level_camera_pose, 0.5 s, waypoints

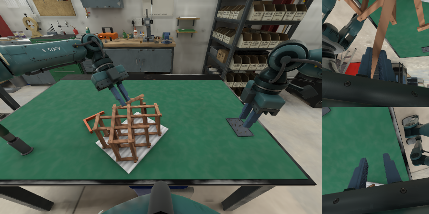R 289 289 285, 0 100 0, -17 0 -99, 30. L -131 259 350, 47 79 -39, 65 -2 76, 13. Base. Head 0 39. Camera 562, 0 63 77, 100 0 0
R572572321500600500483500401030 L467565338547579461565498576013 B500500500 E500500

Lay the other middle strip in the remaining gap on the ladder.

R572572321499600499482499402030 L472580355519597485588490547000
